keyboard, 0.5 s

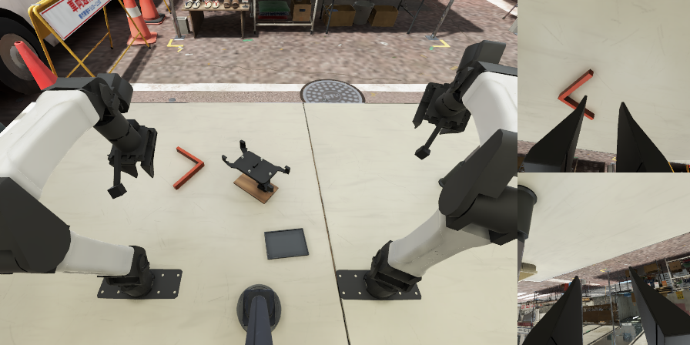R 477 434 500, 35 73 58, -88 6 47, 60. L -302 480 373, 1 97 25, -100 1 0, 40. Camera 639, 0 78 62, 100 0 0

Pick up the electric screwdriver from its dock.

R> d96 f11 s53 i6 e29 l2
